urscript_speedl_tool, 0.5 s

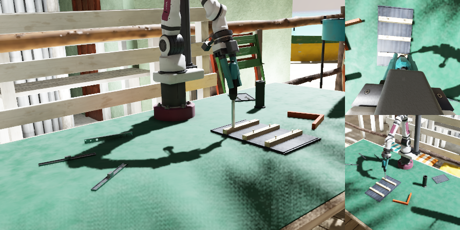R 193 222 1171, 20 94 -26, -80 1 -60, 27. Camera 396, -1 26 96, 100 5 0

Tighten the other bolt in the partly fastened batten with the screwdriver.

speedl(in_tool([0.036, -0.023, 0.007, -0.13, -0.22, -0.04]), a=5)
rq_move(255)
